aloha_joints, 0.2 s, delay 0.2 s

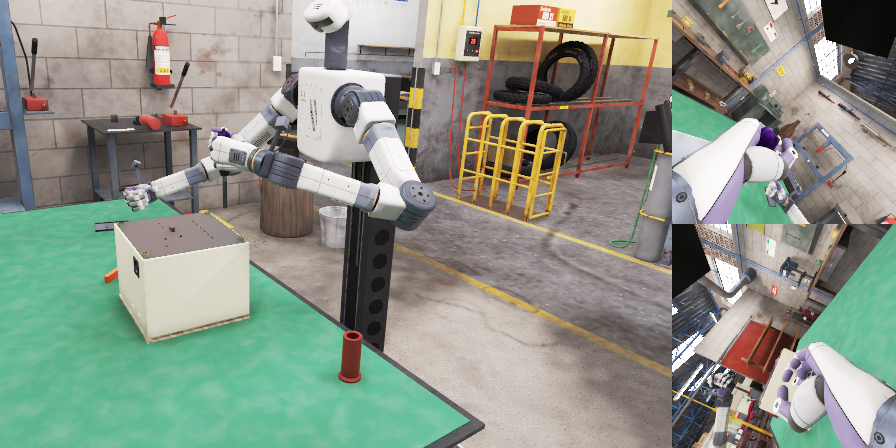R joints 38 20 -26 40 138 -82 -8, 598 -133 193, -43 85 29, 89 45 -2, 0, tips 18 37 107, 18 58 108, 6 43 74, -10 40 66, -22 39 59. L joints -2 54 7 115 138 -36 15, 485 227 415, -1 -100 8, -99 -1 -14, 0, tips 35 -64 102, 20 -38 67, 5 -37 67, -9 -33 63, -21 -31 60. Torso joints 739. Base. Camera 843 1515 655, -45 -83 -32, -89 46 5
[-0.030, 0.939, 0.116, 2.011, 2.406, -0.629, 0.264, 0.00, 0.035, -0.064, 0.102, 0.020, -0.038, 0.067, 0.005, -0.037, 0.067, -0.009, -0.033, 0.063, -0.021, -0.031, 0.060, 0.663, 0.344, -0.462, 0.699, 2.409, -1.431, -0.141, 0.00, 0.018, 0.037, 0.107, 0.018, 0.058, 0.108, 0.006, 0.043, 0.074, -0.010, 0.040, 0.066, -0.022, 0.039, 0.059, 0.739, 0.000, 0.000, 0.000]

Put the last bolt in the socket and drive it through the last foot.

[-0.033, 0.942, 0.121, 2.011, 2.406, -0.632, 0.264, 0.00, 0.034, -0.065, 0.102, 0.020, -0.045, 0.058, 0.005, -0.046, 0.059, -0.011, -0.044, 0.054, -0.021, -0.040, 0.048, 0.661, 0.344, -0.463, 0.707, 2.409, -1.427, -0.139, 0.00, 0.018, 0.036, 0.107, 0.018, 0.058, 0.108, 0.006, 0.044, 0.074, -0.010, 0.040, 0.065, -0.022, 0.039, 0.059, 0.739, -0.001, 0.003, 0.001]
